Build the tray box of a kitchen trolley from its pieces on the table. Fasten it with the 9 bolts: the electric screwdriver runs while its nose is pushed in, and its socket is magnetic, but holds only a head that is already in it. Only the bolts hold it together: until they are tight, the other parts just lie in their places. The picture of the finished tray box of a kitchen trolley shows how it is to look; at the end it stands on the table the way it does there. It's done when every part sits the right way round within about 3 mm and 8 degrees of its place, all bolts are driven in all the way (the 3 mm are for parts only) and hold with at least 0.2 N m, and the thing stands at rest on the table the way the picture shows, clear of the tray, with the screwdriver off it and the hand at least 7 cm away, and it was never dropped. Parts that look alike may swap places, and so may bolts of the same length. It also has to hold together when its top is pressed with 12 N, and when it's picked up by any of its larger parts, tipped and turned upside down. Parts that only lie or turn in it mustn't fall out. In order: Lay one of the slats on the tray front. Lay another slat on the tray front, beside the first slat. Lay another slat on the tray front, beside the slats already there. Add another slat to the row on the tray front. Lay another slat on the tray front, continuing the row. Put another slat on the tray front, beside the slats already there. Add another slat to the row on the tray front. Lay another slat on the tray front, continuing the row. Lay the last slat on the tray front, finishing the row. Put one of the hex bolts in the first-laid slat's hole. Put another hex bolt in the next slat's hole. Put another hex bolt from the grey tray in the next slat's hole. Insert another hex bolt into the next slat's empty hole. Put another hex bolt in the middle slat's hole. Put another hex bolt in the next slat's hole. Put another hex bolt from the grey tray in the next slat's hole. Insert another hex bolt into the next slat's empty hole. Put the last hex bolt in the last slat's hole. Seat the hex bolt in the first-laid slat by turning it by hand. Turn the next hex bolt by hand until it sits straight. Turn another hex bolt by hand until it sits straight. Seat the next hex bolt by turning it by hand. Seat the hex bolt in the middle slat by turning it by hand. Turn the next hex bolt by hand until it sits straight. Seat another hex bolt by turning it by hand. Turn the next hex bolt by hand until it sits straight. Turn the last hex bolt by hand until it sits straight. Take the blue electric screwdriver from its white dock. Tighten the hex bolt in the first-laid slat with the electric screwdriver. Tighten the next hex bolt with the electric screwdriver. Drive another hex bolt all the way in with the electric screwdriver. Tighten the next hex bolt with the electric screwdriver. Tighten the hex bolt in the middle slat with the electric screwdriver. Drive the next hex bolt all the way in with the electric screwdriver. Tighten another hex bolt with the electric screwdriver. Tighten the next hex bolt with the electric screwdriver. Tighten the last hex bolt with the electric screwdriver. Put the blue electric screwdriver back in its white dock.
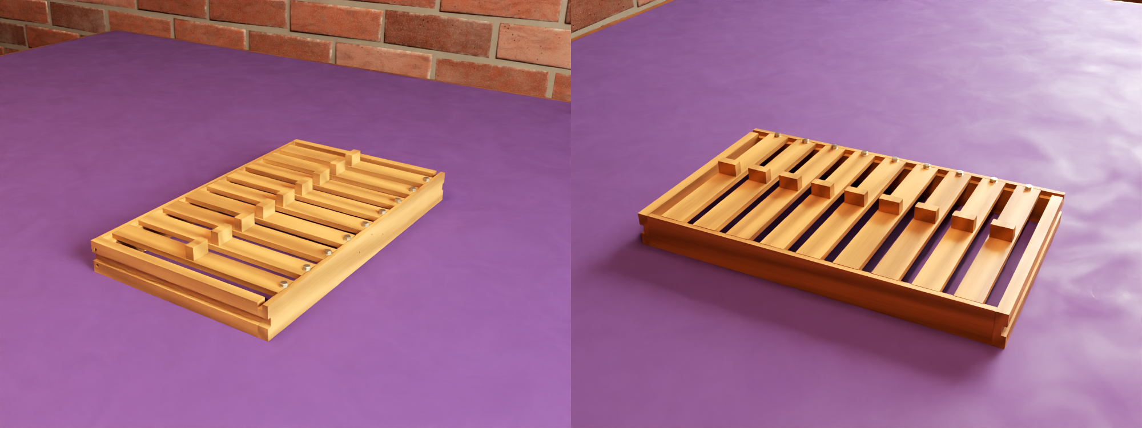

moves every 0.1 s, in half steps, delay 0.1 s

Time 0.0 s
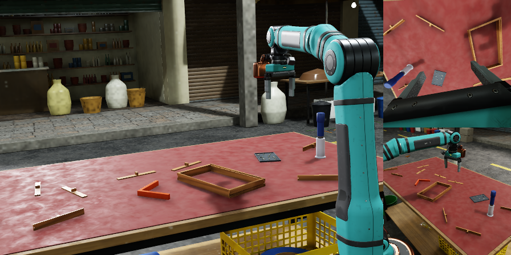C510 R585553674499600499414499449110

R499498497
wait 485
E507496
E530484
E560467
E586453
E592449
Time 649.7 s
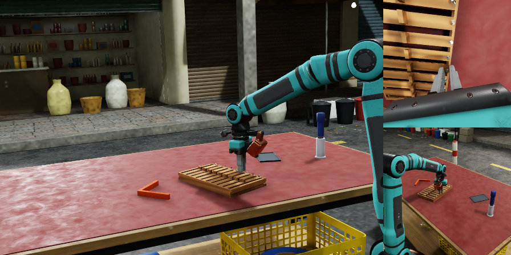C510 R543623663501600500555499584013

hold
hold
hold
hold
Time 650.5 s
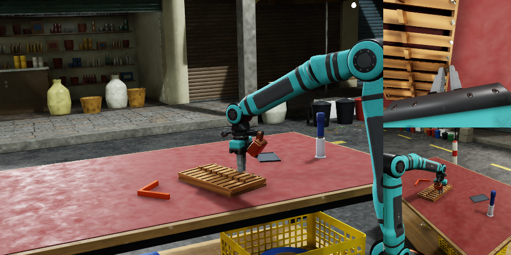C510 R543623663500600500555499584013

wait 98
R502494499
R502488499
R502482499498472501500
R502482499498428501500
R500488500500390500500
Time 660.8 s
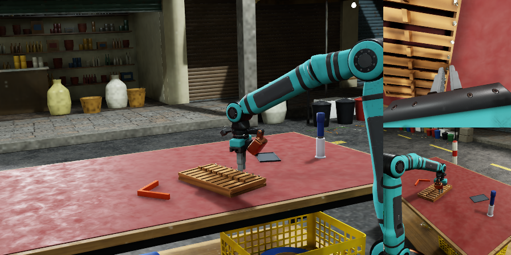C510 R543621663500600500547500588013

R500494500501372502500
R498498500500370502500
R500498502498372504500
R498498502497374504500
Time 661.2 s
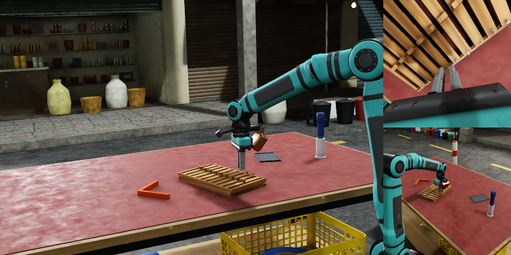C510 R543620663499600500472500596013

R498498504497374503500
R498498503496374502500
R497496506494372503500
R496496505494370502500
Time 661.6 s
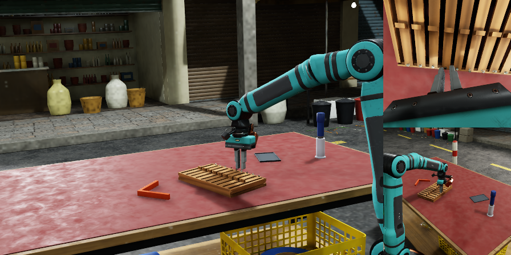C510 R542620664498600496412501548013

R498496505494368500500
R497500505494368499500
R496498506492370498500
R494498507493370496500
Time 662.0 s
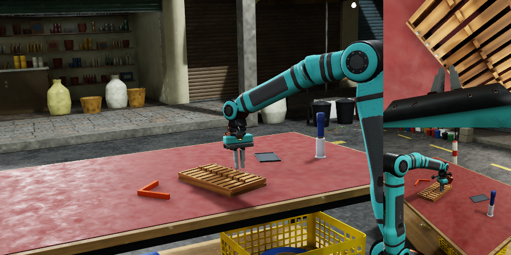C510 R541620665503600492405500468013

R495498506494370495500
R496498505495368494500
R497498506497368494500
R497496506499368494500
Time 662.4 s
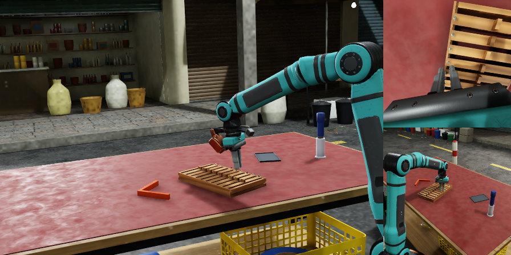C510 R540620666511599494449500414013

R496496506500370494500
R497496506501370492500
R497498506501370494500
R496498505502368494500
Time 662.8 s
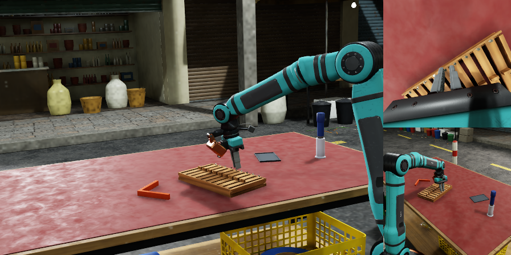C510 R540620667516599507538500408013

R497498505502368496500
R497496503504370498500
R500496503504374499500
R501498502504380498500
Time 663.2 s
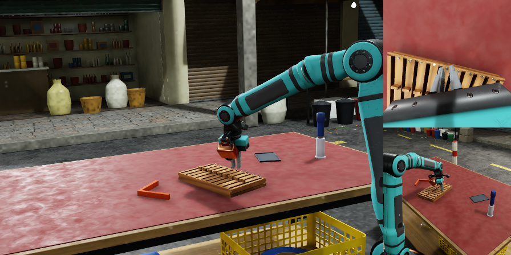C510 R539620668507598518594500465013

R501498502502384499500
R500502500500390500500
R500506500500420500500
R502510501
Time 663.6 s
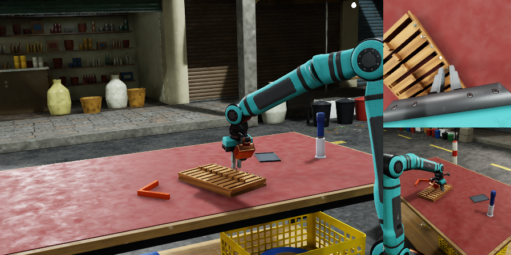C510 R538621669493598519594500534013

R501510498
R501508498502498501500
hold
R503498499500500500494
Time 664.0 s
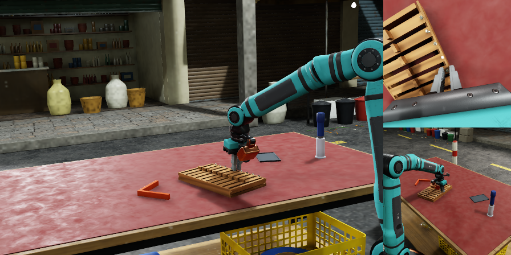C510 R538623669491598519590500544013

hold
R500498500500500500497
hold
R501498498500500500500
